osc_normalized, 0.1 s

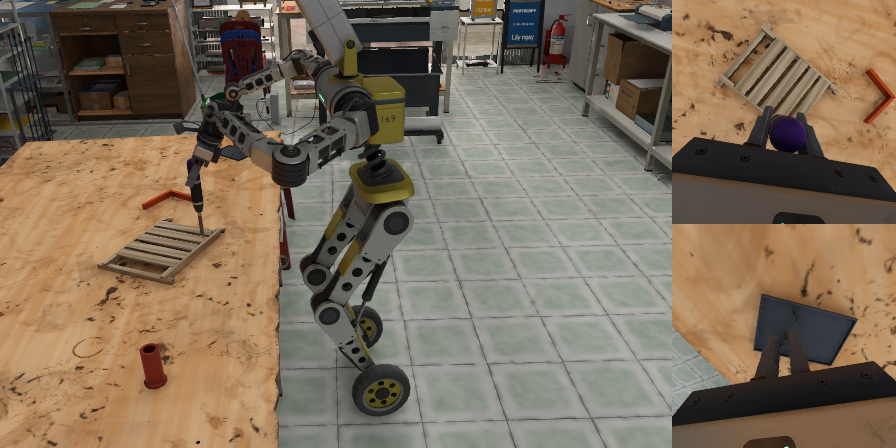R 357 -533 807, 0 1 -100, 93 -37 0, 14. L 517 168 977, 47 -5 -88, -12 -99 0, 32. Base. Camera 433 1784 1664, -17 -87 -47, -98 20 -2

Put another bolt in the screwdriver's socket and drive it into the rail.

[0.002, -0.002, -0.019, 0.000, 0.000, 0.000, 0.74, 0.000, 0.000, 0.000, 0.000, 0.000, 0.000, 0.99, 0.000, 0.000, 0.000]
